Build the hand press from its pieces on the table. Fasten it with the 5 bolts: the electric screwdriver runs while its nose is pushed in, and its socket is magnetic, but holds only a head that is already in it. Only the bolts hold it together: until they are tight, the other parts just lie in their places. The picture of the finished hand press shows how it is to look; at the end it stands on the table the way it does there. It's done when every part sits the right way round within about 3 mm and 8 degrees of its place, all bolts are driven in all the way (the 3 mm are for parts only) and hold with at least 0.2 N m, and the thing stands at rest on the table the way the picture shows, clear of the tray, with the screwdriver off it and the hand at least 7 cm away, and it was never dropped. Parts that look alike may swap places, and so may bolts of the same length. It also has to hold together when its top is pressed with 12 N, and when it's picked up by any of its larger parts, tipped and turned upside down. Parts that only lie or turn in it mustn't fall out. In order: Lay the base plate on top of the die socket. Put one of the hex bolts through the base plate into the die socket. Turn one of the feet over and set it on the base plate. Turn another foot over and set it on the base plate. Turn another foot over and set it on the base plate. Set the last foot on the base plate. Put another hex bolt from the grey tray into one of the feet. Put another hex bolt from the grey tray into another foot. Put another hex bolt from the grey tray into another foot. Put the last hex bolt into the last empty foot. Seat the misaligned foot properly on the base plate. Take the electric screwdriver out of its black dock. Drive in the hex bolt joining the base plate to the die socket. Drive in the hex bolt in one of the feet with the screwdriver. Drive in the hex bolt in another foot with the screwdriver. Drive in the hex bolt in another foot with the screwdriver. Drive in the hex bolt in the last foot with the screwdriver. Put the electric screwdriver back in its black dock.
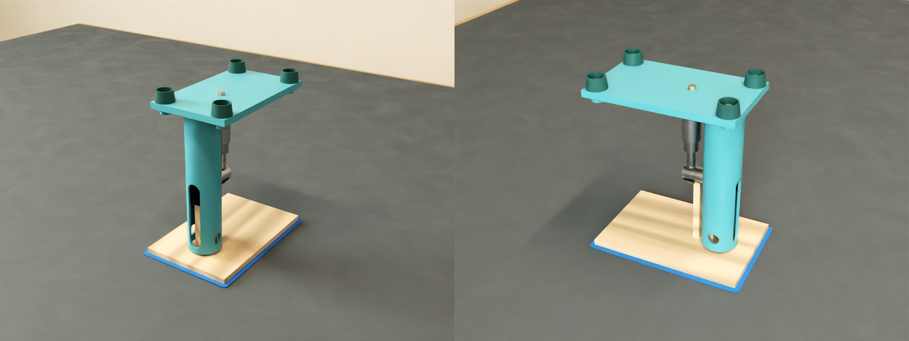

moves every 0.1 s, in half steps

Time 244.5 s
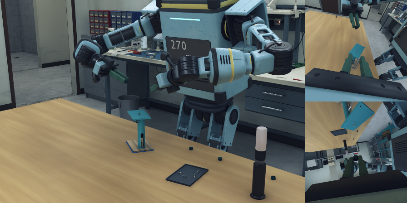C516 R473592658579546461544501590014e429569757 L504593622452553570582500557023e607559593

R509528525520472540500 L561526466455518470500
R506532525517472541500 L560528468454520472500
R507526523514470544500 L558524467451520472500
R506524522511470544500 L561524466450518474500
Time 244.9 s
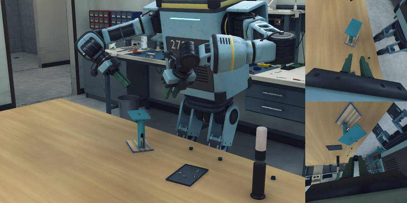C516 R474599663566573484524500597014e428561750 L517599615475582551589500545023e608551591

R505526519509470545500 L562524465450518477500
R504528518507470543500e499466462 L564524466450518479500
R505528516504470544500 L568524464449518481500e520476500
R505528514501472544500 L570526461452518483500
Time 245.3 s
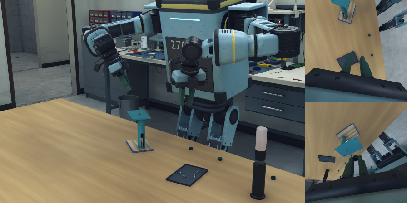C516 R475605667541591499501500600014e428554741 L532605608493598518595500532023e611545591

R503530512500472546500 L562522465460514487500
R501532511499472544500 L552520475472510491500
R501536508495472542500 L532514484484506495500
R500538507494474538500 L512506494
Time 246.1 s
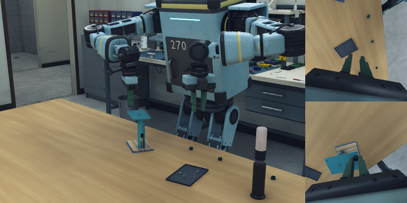C516 R475622669500600500475500597014e431554732 L541609603500600501597500526023e617545592

R500524500
hold
hold
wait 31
R498502499
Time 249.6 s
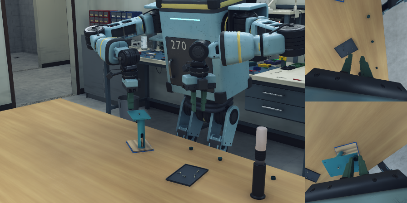C516 R475625669500600500475500597014e432556731 L541608603500600501597500526023e617545592

R497506498
R498508496
R500508497
R500508500
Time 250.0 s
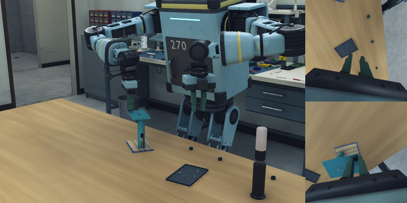C516 R475626669501600500475500597014e432557731 L541608603500600501597500526023e617545592

R500506500
R500504500
hold
hold
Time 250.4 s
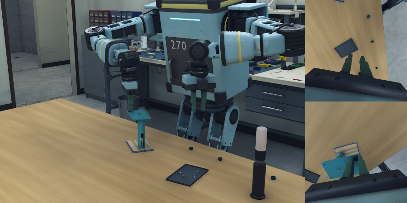C516 R475627669500600500475500597014e432557731 L541608603500600501597500526023e617545592

hold
hold
hold
R500502500500500500515
R500502500500500500510
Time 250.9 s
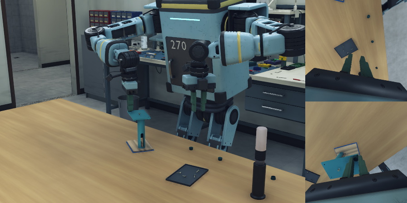C516 R475627669500600500475500597015e432557731 L541608603500600501597500526023e617545592

hold
hold
hold
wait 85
L500500503500500500505
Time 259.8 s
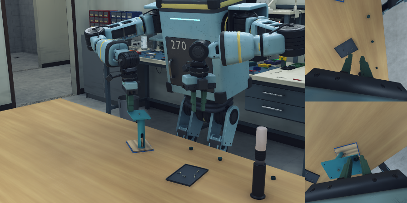C516 R475627669500600500475500597024e432557731 L541608603500600501597500526023e617545592

R500490500e498486499 L499506514500502500500
R500474500 L497516530500506500500
R498456503500502500500 L495528552500512500500
R493446510500504500500 L496538570500518500500
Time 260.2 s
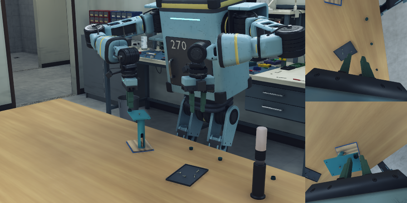C516 R475622669500600500475500597024e431554731 L540612609500600501598500522028e615546592

R479442521500510500500 L493546581500524500500
R462448539500516500500 L492552582500528500504e454524495
R449460554500522500500 L493556581500530500500
R438470564500526500500 L495558579500530500500
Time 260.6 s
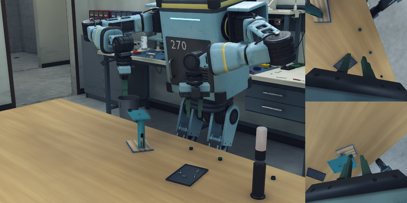C516 R467611676500600500486500599024e427548742 L539623626500600500600500502032e606552591

R435480568501528498500 L495564575500530500497
R435488568501530498500 L496568568500528500500
R433494567500530500500e495488592 L496576558500526500500
R432498569502528501500 L495584546500522500500
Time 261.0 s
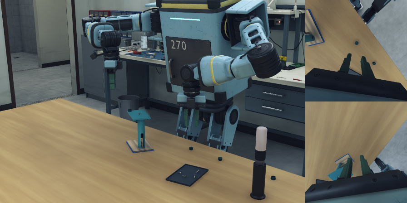C516 R453608691501600500508500600024e424545763 L538638641501600500598499481029e594563593

R435500568502526501500 L497584530500514500500
R440504565500522500500 L499576512
R450504552500516500500 L502560501
R464504538500510500500 L501544498
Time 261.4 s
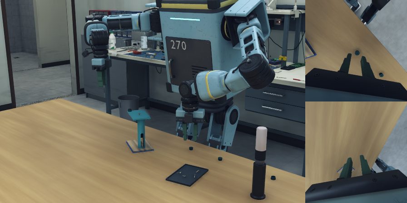C516 R440608705501600500524500597024e426545780 L537654645501600500597499475029e590572596

R479502521 L500524500
hold
L500500500
hold
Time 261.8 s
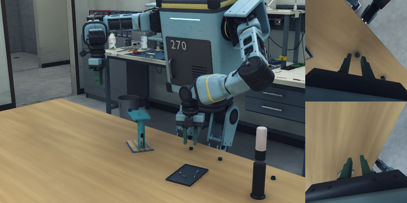C516 R437608707501600499526500597024e427545783 L537657645501600500597499475029e590574597

hold
hold
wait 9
L501502498500502500503
L502512497
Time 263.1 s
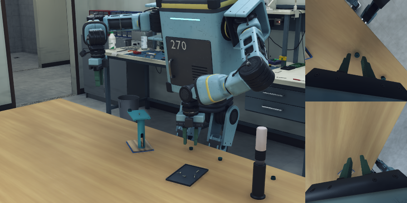C516 R437608707501600500526500597024e427545783 L538658645500600500597500474032e590574597

L505520494500500500496
L504524495
L501520498e496502502
L500510500
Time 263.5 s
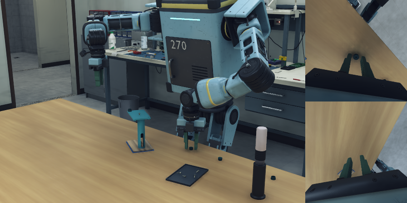C516 R437608707501600500526500597024e427544783 L538662644501600500597499474028e590575598

hold
hold
L500500500500500500472
hold
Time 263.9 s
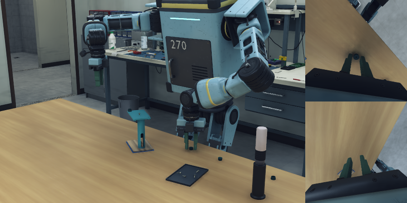C516 R437608707501600500526500597024e427544783 L538662644501600500597499474017e590575598

hold
hold
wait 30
R502498494498500499500 L500494500
R508492476489498494500 L500480500
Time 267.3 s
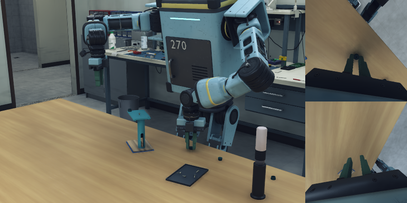C516 R438608706501600498526501597024e427544783 L538661644500600500597500474016e590574598

R516484457479496489500 L497462500503500502500
R522476439469494481500 L492440504508498503500
R525472431461492475500e501500506 L481424508515496507500
R528472431455490470500 L466416514523496513500
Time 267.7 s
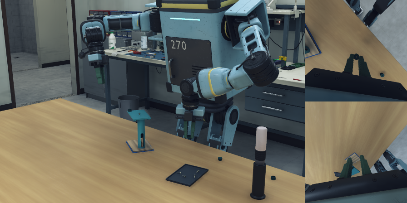C516 R443603693517595475523521595024e427545783 L535647645496600508597506476016e593569595

R527472435453492469500 L455414519531494519500
R528470438453492469500 L444412520537492524500
R528472441454490467500 L440414519542492527500
R527472442454490467500 L437416517545492530500
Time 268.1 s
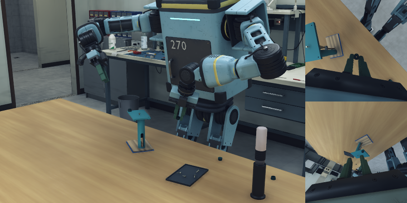C516 R449597680541575448525546585024e428549785 L523628650477591534595529487016e600562593

R527472445454492467500 L436420514545492530500e530484498
R529472446456492466500 L437422510544492531500
R530472445457492464500 L436422504543490533500
R533472444457492464500 L438424498544490534500
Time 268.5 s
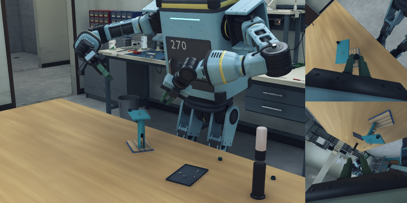C516 R454591669557547433533562571024e429558783 L511613651458571556587549503016e605560593

R537470442458490463500 L439424491544492534500
R542470439458490463500 L439424481542492535500
R547474435463492466500e534600440 L438426470542490535500
R554482436475496476500e538594438 L440428454542490535500
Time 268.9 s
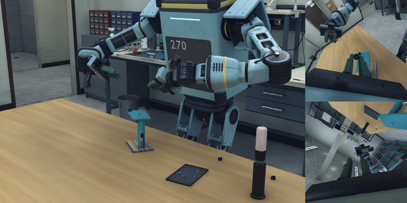C516 R464585655570506429548570553024e433577772 L496594646437533570569566530016e607568595

R554490443485498486500 L445436443537492534500
R542496459 L454456439531494529500
R524498475 L456472449523496523500
R510502490 L458488473516496515500
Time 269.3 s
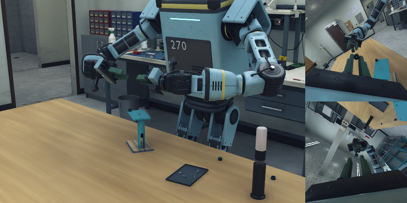C516 R472584647571500429550571550024e437585763 L487585634431508572555571545016e602579600

L459498501511496509500
L456502527506498505500
L455500539505500504500
L463500535e465506506
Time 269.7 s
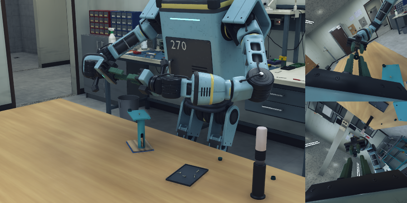C516 R472584647570500429550571550024e437586763 L478585638430499571550570550016e594585603

L476500525
L490500510
L499502504
hold
